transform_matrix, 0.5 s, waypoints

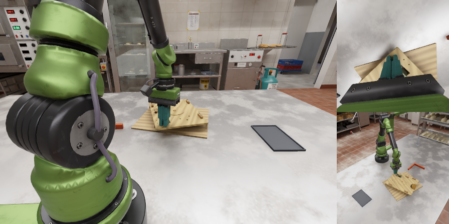R 307 -120 49, -5 2 -100, 41 91 0, 5. Camera -174 -122 314, 90 -2 -43, -3 -100 -1
matrix: -0.911 0.409 -0.047 0.307 0.408 0.913 0.025 -0.120 0.053 0.003 -0.999 0.049; gripper: 0.005

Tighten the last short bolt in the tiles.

matrix: -0.699 0.715 -0.035 0.308 0.713 0.700 0.043 -0.118 0.055 0.005 -0.998 0.049; gripper: 0.007
